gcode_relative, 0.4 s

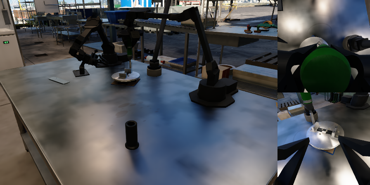R 320 -75 118, -77 44 -46, 50 87 -2, 64. L 169 -46 203, -13 -32 -94, -94 35 1, 30. Camera 915 945 438, -58 -71 -40, -77 64 -3

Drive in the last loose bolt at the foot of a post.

T2 G91 G1 X0.2 Y-0.4 Z-2.0 A0.1 B0.0 C-0.1 S19.1
